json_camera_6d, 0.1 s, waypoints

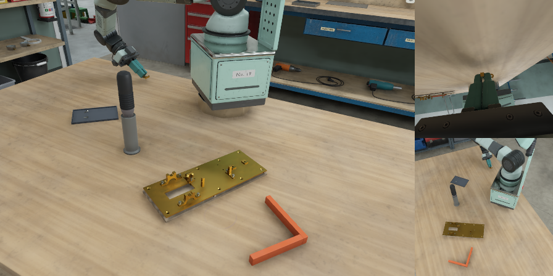R -277 -276 1302, 68 73 5, 44 -46 77, 5. Camera 506, 4 -85 -53
{"arm": {"position": [-0.277, -0.276, 1.302], "rotation": [-0.587, 0.504, 0.633, 0.437, -0.462, 0.772], "gripper": 0.005}}

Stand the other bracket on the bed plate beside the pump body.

{"arm": {"position": [-0.275, -0.307, 1.273], "rotation": [-0.590, 0.505, 0.630, 0.428, -0.466, 0.775], "gripper": 0.000}}
